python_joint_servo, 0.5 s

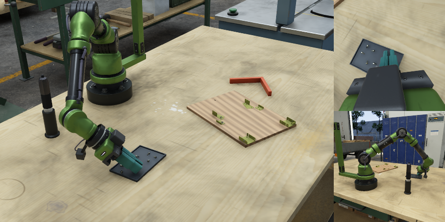R joints 56 51 -1 87 37 71 -150, 394 -317 785, 59 42 -69, 58 -82 0, 6. Camera 1063 -1059 1503, -53 70 -48, 80 59 -2
arm.servo_j([0.979, 0.893, -0.021, 1.518, 0.648, 1.241, -2.615])
arm.gripper.move(0.006)

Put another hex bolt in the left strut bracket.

arm.servo_j([0.794, 0.680, -0.054, 1.733, 0.754, 1.020, -2.388])
arm.gripper.move(0.000)
